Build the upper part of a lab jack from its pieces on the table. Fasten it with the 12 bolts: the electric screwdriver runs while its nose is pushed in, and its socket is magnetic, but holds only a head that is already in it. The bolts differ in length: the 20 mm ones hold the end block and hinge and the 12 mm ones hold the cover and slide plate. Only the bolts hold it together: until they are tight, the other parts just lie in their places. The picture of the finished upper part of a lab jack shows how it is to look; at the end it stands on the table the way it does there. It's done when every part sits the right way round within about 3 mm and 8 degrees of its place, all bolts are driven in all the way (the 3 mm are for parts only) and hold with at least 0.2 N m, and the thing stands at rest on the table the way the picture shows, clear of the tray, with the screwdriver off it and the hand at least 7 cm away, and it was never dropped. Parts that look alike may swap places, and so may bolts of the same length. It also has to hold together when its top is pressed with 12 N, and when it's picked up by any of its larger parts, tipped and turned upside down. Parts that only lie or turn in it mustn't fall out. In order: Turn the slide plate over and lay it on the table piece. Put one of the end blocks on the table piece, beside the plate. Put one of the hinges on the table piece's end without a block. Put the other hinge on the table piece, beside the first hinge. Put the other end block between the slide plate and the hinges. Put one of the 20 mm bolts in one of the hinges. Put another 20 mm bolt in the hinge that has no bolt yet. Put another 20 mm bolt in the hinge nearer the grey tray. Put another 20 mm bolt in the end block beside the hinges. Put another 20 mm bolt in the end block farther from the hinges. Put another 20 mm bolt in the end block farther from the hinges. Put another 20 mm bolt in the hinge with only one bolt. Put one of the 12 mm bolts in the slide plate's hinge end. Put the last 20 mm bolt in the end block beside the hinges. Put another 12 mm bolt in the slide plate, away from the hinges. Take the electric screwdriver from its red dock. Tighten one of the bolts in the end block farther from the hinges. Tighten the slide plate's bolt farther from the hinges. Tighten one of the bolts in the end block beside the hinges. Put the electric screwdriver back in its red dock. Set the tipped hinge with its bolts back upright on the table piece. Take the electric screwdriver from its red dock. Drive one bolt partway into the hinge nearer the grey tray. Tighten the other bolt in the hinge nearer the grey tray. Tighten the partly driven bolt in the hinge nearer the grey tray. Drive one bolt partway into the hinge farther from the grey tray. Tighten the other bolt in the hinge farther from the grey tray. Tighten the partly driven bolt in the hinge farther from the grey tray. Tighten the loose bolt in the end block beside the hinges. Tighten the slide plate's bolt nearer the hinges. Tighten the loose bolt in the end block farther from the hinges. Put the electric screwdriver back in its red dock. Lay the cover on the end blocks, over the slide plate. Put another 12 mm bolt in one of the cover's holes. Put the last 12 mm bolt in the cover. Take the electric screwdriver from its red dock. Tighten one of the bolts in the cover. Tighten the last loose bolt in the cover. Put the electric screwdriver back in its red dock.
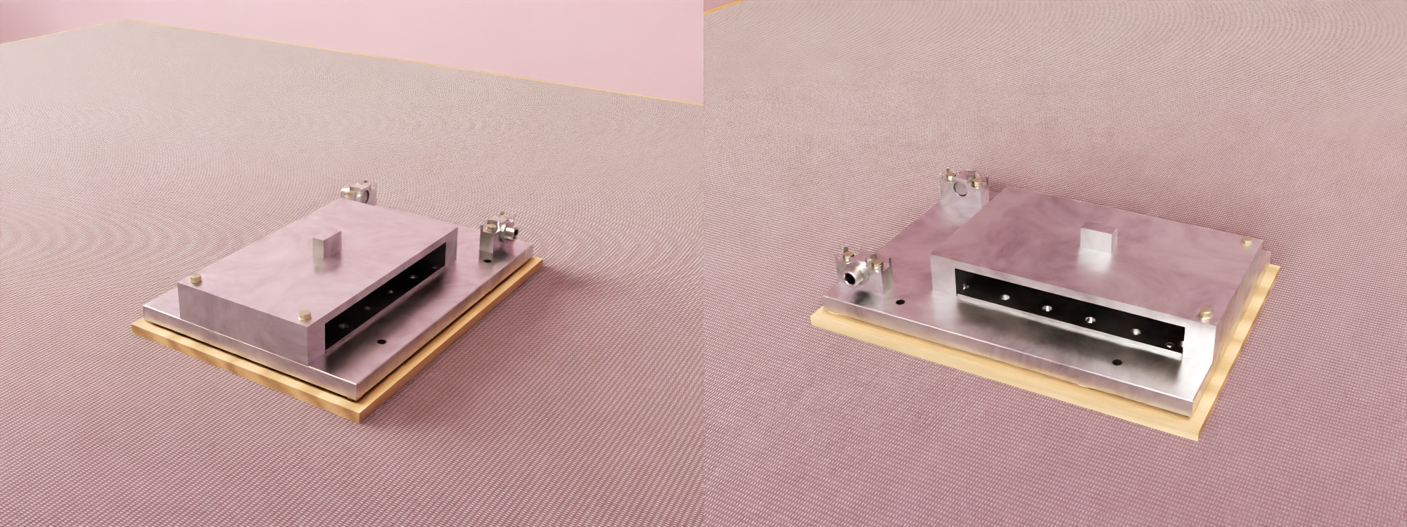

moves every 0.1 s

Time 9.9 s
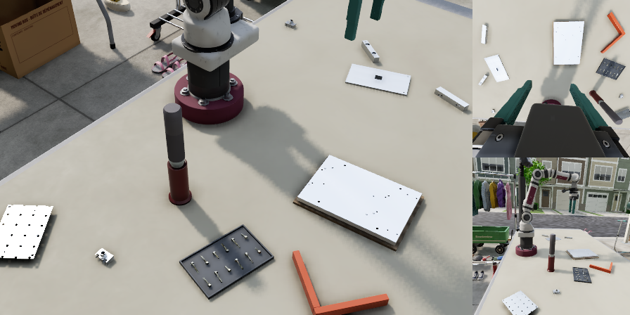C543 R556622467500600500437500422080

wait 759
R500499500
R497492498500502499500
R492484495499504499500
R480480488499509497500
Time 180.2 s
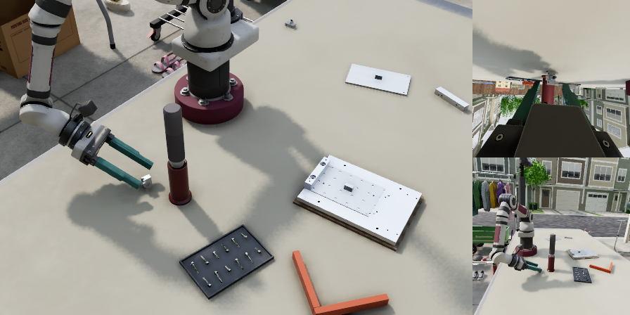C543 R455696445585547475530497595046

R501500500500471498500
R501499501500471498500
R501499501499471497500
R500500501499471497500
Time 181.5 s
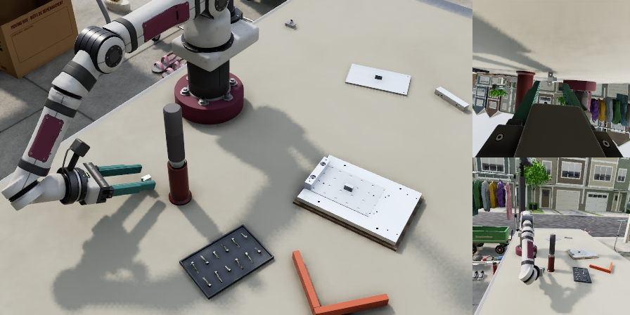C543 R454697446573540555440500580046

hold
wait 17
R499504500
R499509500
R500510500500499500500
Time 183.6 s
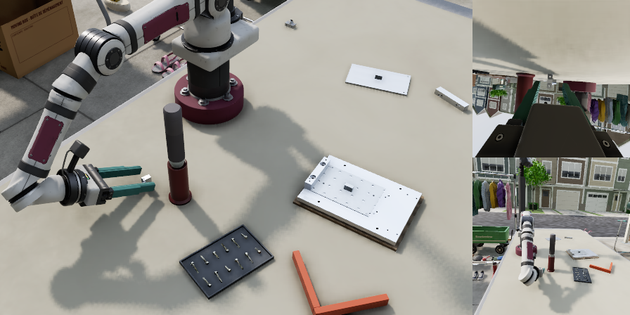C543 R454699446573540555440500580046

R500509500
hold
hold
R500500500499500500460
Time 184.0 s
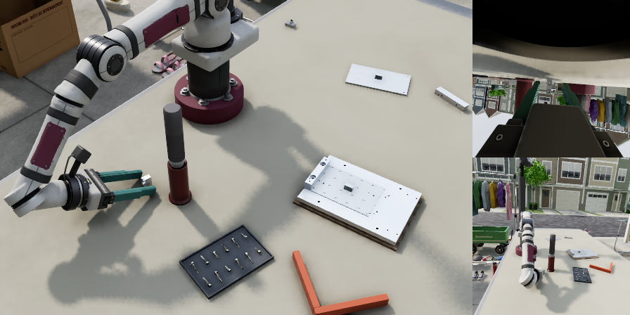C543 R454701446573540555440500580046

R500500500500500500460
R500500500500500500460
hold
hold
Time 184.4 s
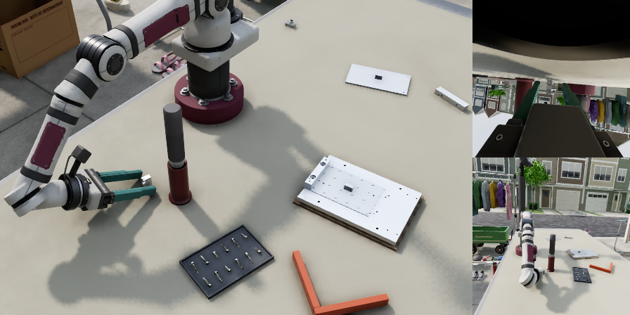C543 R454701446573540555440500580046

hold
R499500500500500500460
hold
R500500500
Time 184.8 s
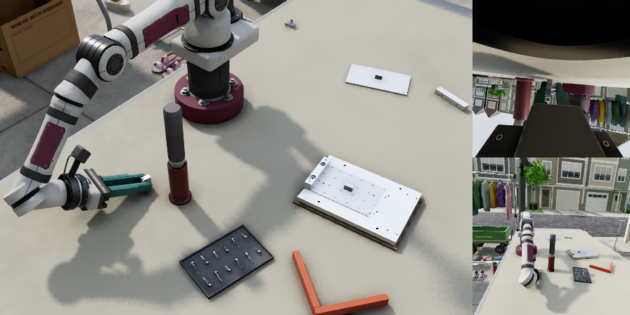C543 R454701446573540555440500580018

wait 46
R500499500
R500493500
R500485500
R501474500
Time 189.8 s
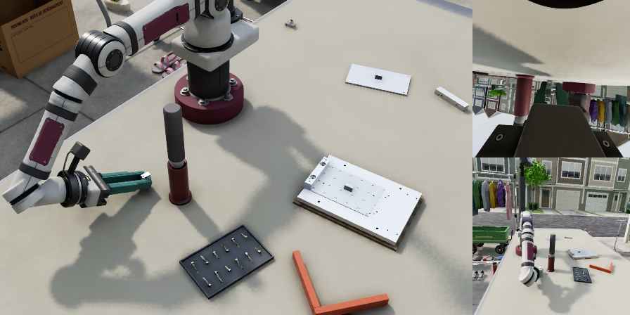C543 R454699446573541555440500580018

R502464500
R504456502500499500500
R507451504498497499500
R512450507495494499500
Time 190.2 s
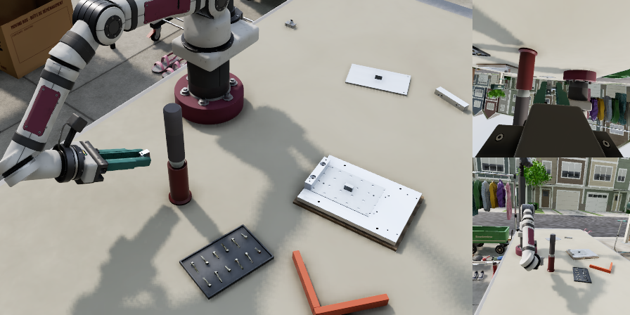C543 R456681446572543555439501579018

R517451511491492499500
R521455516488489498500
R523459519485486498500
R525463520483484498500
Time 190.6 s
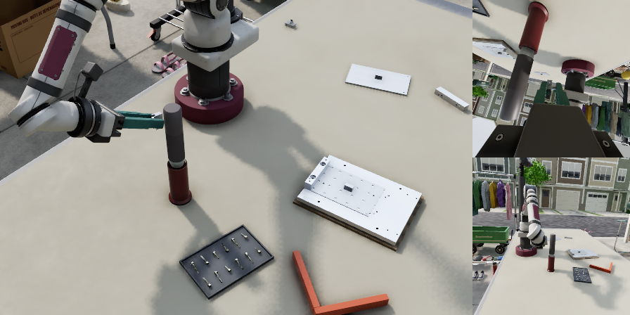C543 R462664451565551556430513570018

R527466520482483498500
R532468517481483498500
R537470513481483499500
R543476504482483499500
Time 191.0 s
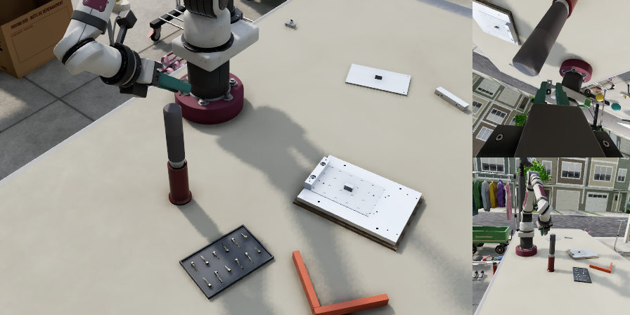C543 R476649460551568553415531542018

R546483496483484498500
R548491488485487498500
R548496481486490498500
R547500476488492498500
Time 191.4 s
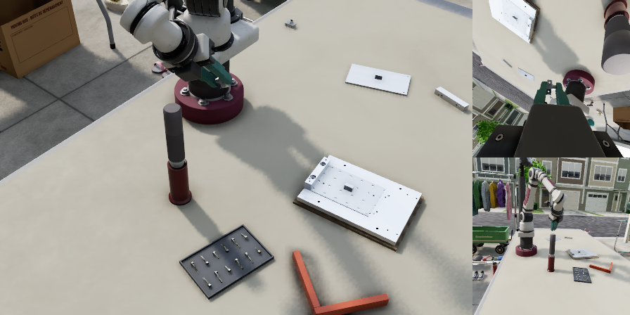C543 R493645457542577548409538518018

R546503474489493498500
R545508472489492498500
R545512471488492498500
R544515471487491498500
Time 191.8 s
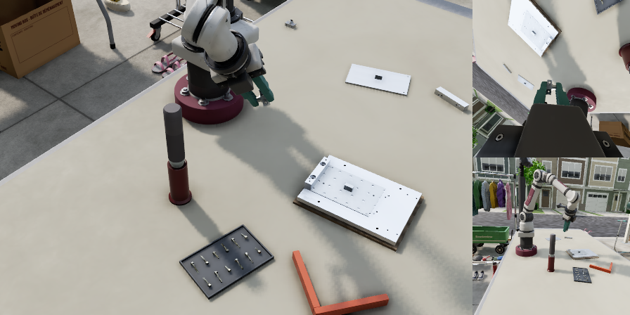C543 R512647446537583541408540501018

R544516472486490498500
R543519474484489498500
R543522475483488498500
R541524475482487498500
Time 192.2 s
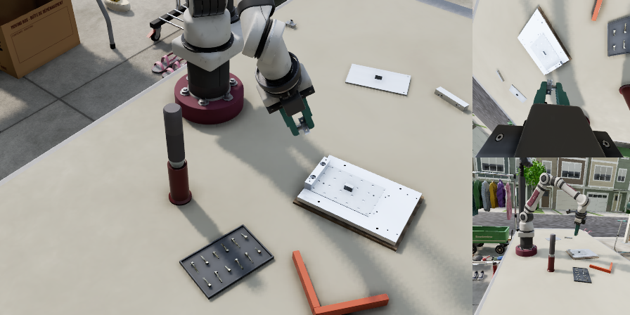C543 R532656434532591528411539475018

R540525476482486498500
R540525476480486498500
R541526477480485498500
R540527476479484498500
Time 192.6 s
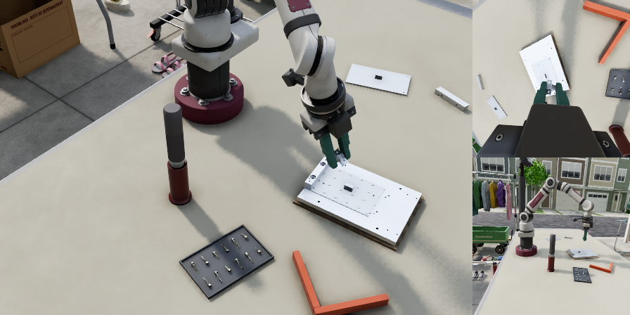C543 R549667424529595511420530448018

R540529476479484498500
R540530477479485498500
R540531479479485498500
R538534482480485498500
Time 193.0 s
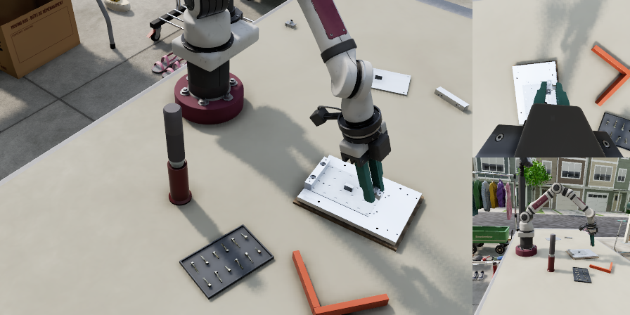C543 R565680415531595491435514425018

R533536484482486499500
R522534491488491499500
R512530498494495499500
R505522501497498499500
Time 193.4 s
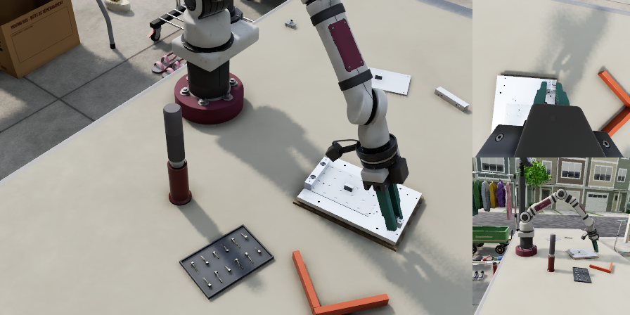C543 R575693411534592479446501416018

R502515501
R500507500
hold
hold
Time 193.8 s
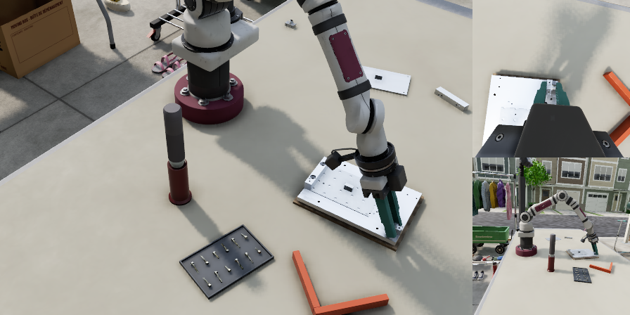C543 R575697411535591478447500415018

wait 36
R500501500
R500502500
R500503500
hold
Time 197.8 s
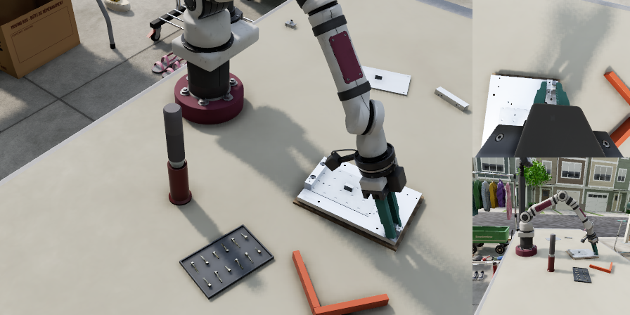C543 R575698411535591478447500415018

R500502500
R500502500
R500502500
hold
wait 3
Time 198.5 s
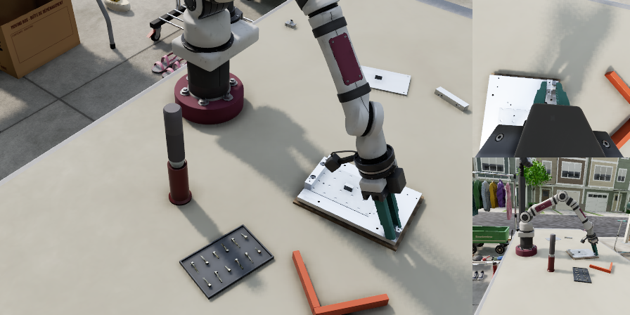C543 R575699411535591478447500415018

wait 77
R500501500500500500514
R500501500500500500510
hold
hold
hold
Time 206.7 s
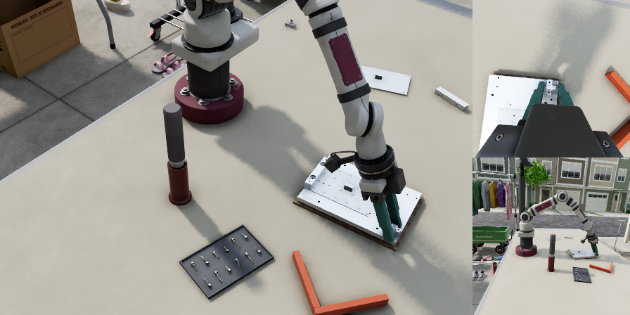C543 R575699411535591478447500415028

R499495501
R497488503
R493480509501500501500
R491475517502500502500
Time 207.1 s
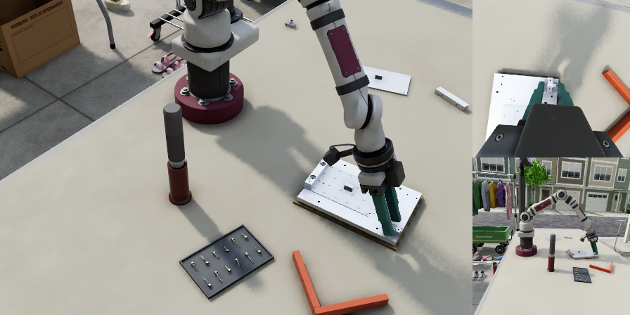C543 R575696412535591478447500415028

R493476530503501504505
R497481542505501507500
R501486551506500508500
R503489553507500509500
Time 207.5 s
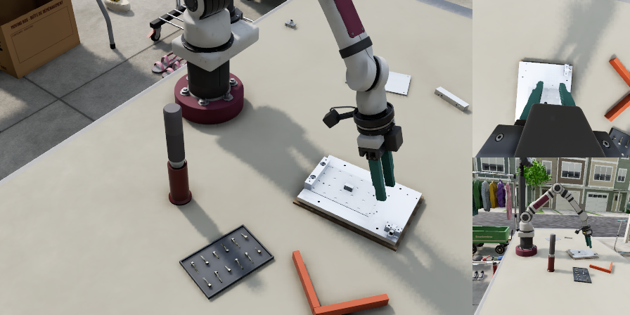C543 R572686429527595483446500416033

R502490554507501509497
R500491555507501509500
R500492556507500509507
R499493556507500509500
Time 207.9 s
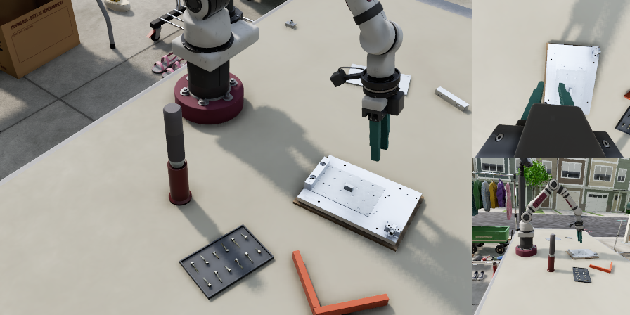C543 R572682451515598490445500416030

R498495556507500509500
R497496555507501508500
R496497554507501508500
R494498554507500508500
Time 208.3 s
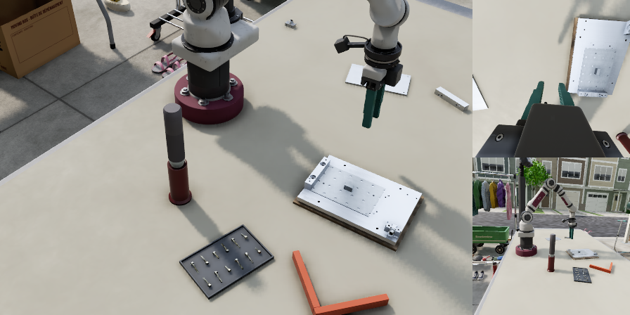C543 R571680474503600498444500417030

R493498555507500508500
R493498555507501508500
R493498555507501508500
R494499555507501508500
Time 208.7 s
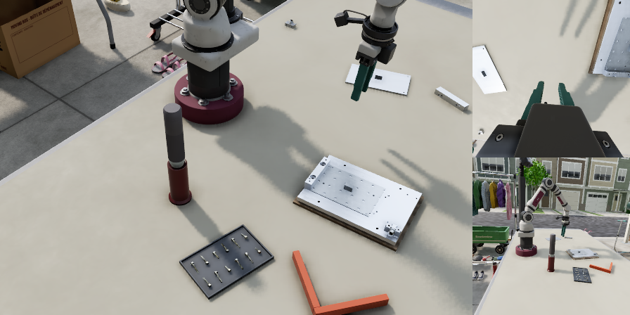C543 R568679496492599506443500418030

R493500556507500508500
R492500556507500508500
R491500555507501507500
R492500555507501507500
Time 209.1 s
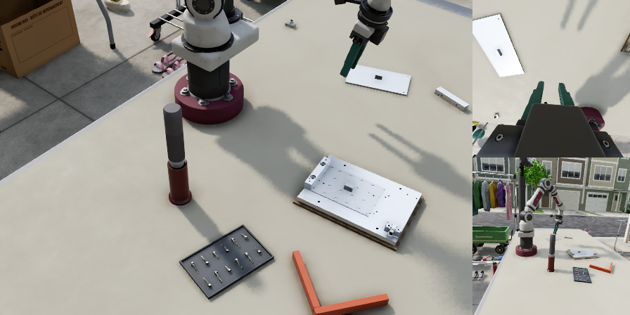C543 R565679516482598512443500418030

R492500554507501508500
R491500552507501508500
R489500553507501508500
R488501555507501508500
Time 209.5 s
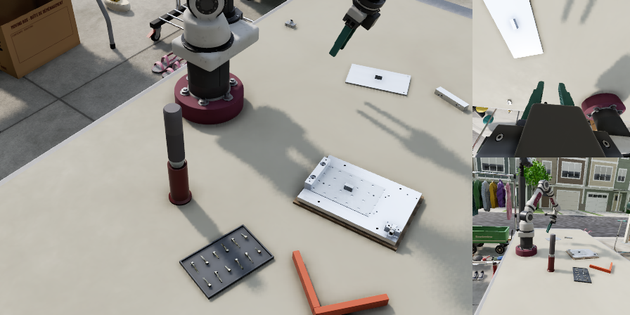C543 R561679538472594520442500418030

R488502555507501508500
R489502555507501507500
R488502555507501508500
R487503555507501508500
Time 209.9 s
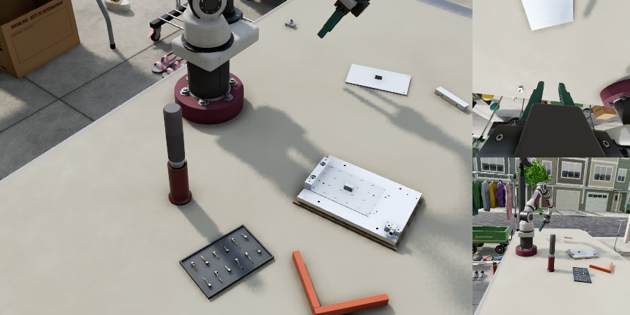C543 R555679563461588528442500419030

R487504554507501508500
R486505553507501508500
R484507552507501508500
R483508552508502508500
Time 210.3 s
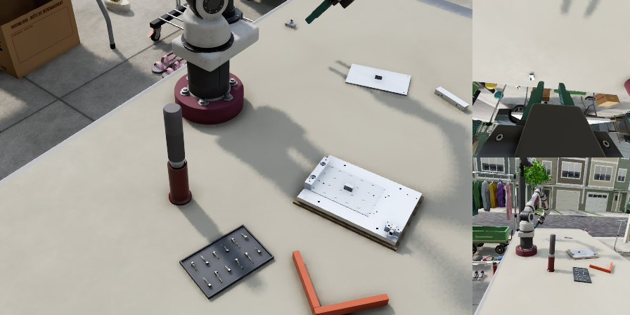C543 R549682585451580535441499419030

R482511551507502508500
R482515550507501508500
R484521545507501507500
R487527539506502505500
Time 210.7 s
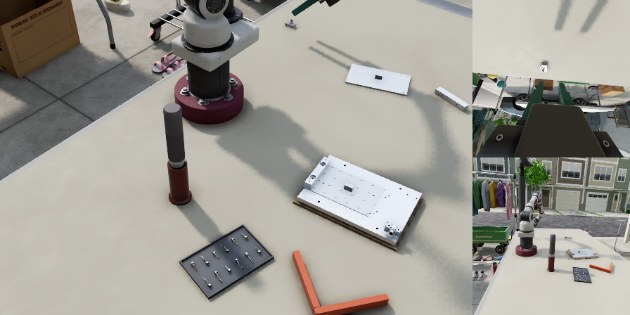C543 R541688605443571541441499419030

R491527527504502504500
R495524514
R498515506
hold
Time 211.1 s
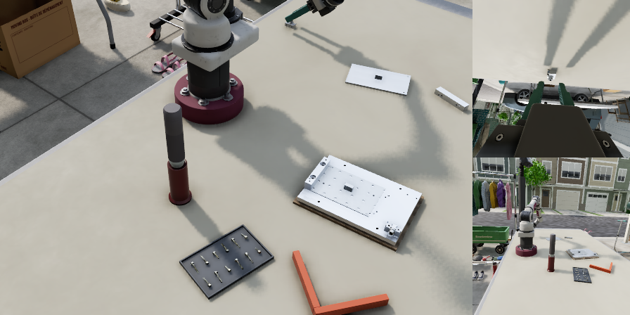C543 R539697613440567544440499420030

R500501501
hold
hold
hold
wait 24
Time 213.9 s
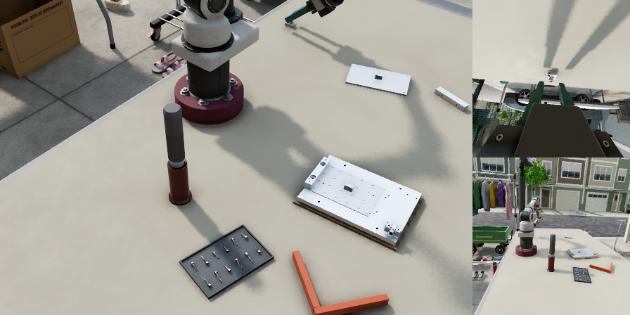C543 R539697613441567545439500420030

R500502500
R500507500
R500510500
R500511500
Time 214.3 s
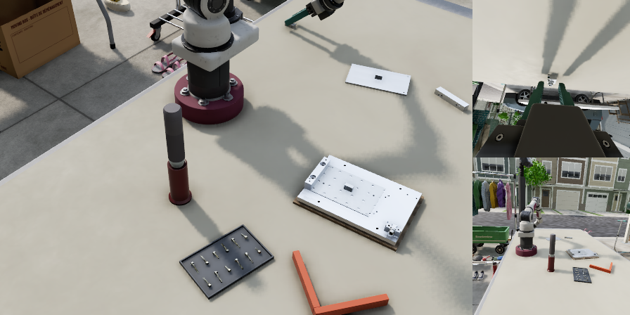C543 R539700613441567545440500420030

R500508500
R500504500
hold
hold
R500500500500500500470
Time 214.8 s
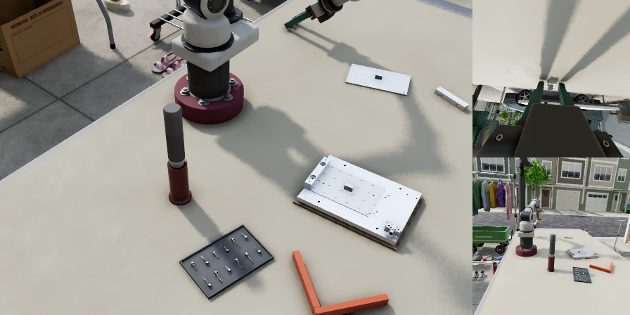C543 R539702613441567545439500420030

hold
hold
hold
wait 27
R500499500
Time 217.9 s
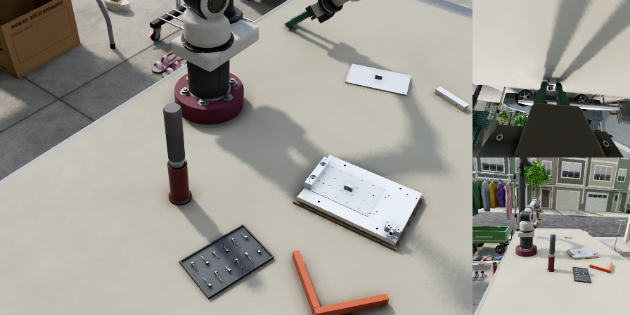C543 R539702613441567545439500420017

R500493500
R500485498
R502479489500504500500
R505478478500508501500
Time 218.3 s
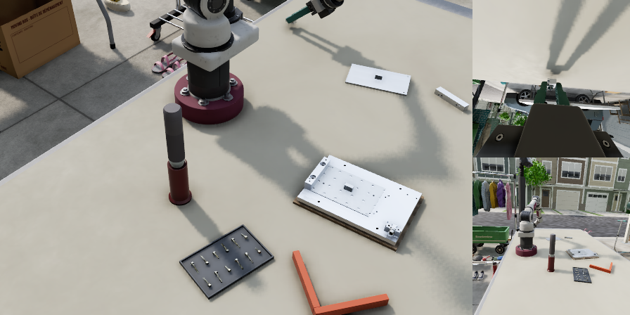C543 R539697611442567546437500422017

R508483464500513501500
R510491455500516501500
R511497450500518500500
R511500449499518500500
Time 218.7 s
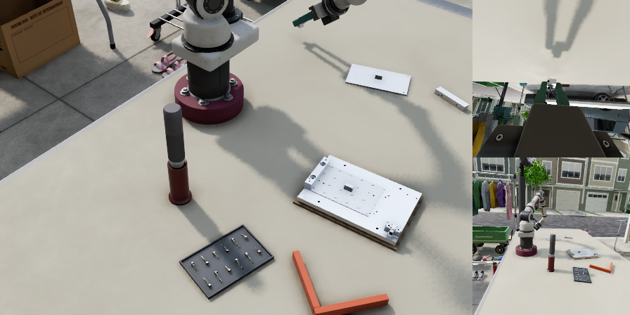C543 R543692594454567559421501438017

R511504450499519501500
R510508452499518501500
R508514463499514500500
R505519475499508500500
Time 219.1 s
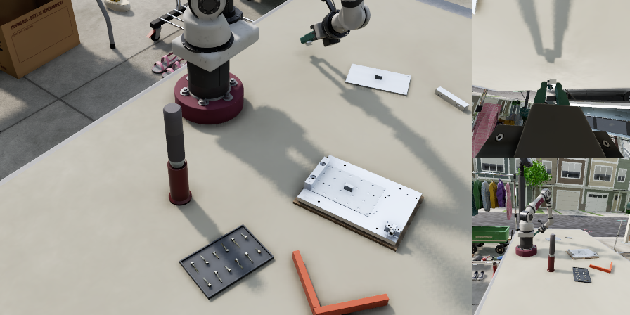C543 R548695575470566569408500460017

R502519487499504500500
R501514494
R500507498
hold
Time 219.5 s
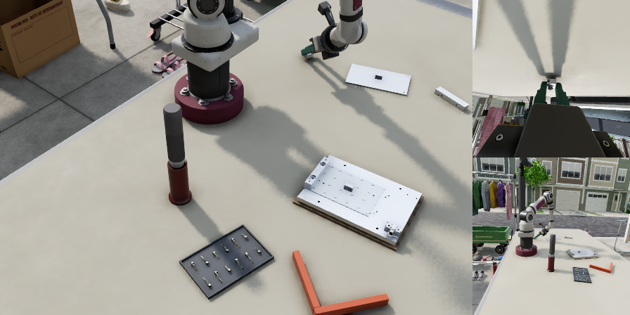C543 R548701572473567569407500463017

hold
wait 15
R500501500
R500504500
R499505499500501500529
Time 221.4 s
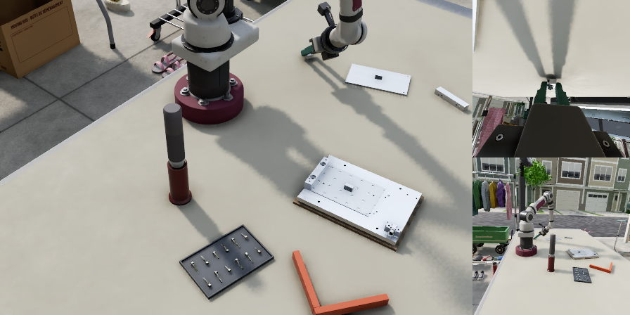C543 R548701572473567569407500463017

R499503499
R500501500
hold
hold
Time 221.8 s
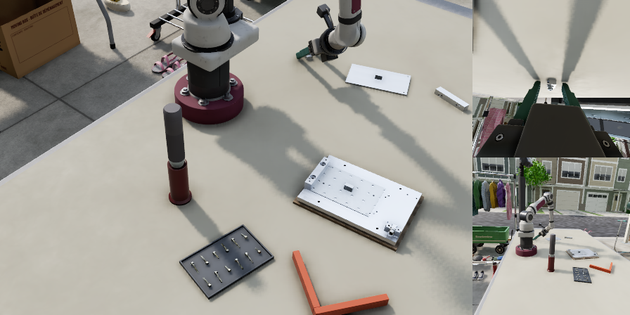C543 R548702572473567569407500464046

hold
R500498500500499500500
R499493500500498500500
R499489500500495500500
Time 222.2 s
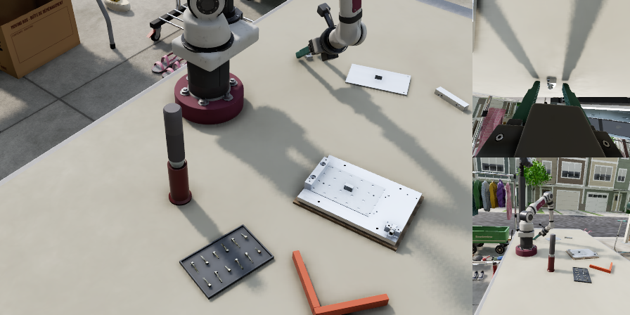C543 R548701572472567569407500463046

R500491500500487501500
R501495499501478502500
R500498499501473502500
R499499499501471502500
